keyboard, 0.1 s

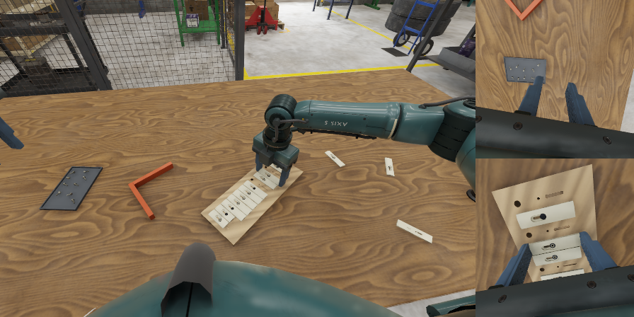R 94 463 384, 0 100 0, 72 0 -69, 72. L -397 242 251, 1 100 0, -19 0 -98, 34. Base. Camera 487, 0 72 69, 100 0 0

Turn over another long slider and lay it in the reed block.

R> a1 x4
